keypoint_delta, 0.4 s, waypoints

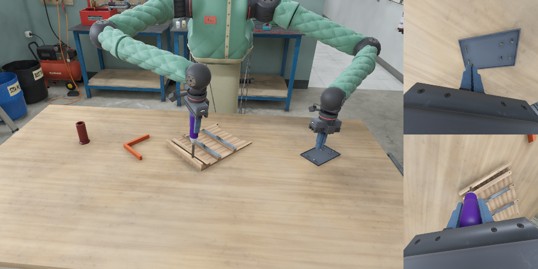R -26 569 975, -7 99 10, -41 -12 90, 33. L 486 689 1025, -6 99 -8, 98 8 18, 2. Base. Camera 760, 0 53 85, 100 0 0

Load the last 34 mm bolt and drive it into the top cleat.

R526514446465488575493488513 L493451515471492453470493491
